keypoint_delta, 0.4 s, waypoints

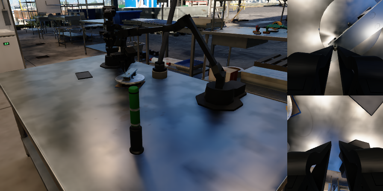R -230 252 1423, -1 100 0, -86 -1 51, 16. L -115 336 1138, 0 100 2, 88 -1 48, 8. Camera 438, -1 40 92, 100 3 0

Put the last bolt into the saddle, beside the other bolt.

R500500500 L500502500491500496506500504
